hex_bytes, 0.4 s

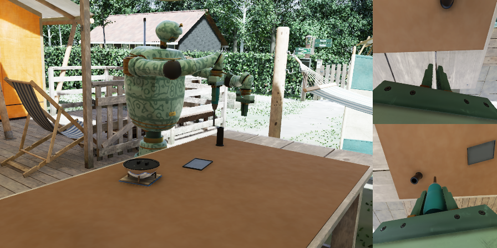R 163 236 1851, 0 100 -1, -45 -1 -89, 37. L 361 353 2065, 0 100 0, -61 0 79, 12. Base. Camera 522, 1 20 98, 100 -3 0

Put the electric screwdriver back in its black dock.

7F94218067FB8109ABC06800800800800800800E4E800800800
